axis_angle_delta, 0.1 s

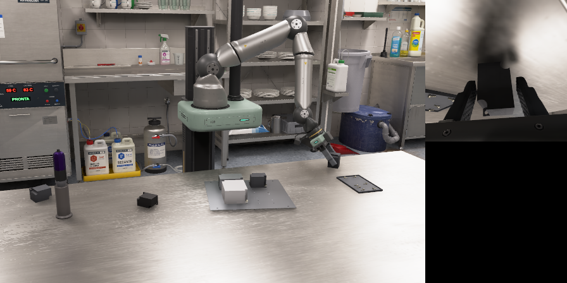R 344 430 26, 45 46 -77, -72 70 0, 52. Base. Camera 1759 -565 595, -91 31 -29, 31 95 2

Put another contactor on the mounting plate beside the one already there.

position: 0.0 0.0 0.0; rotation: -0.91 0.41 -0.01 0.1; gripper: 1.2
base: 0.0 0.0 0.0
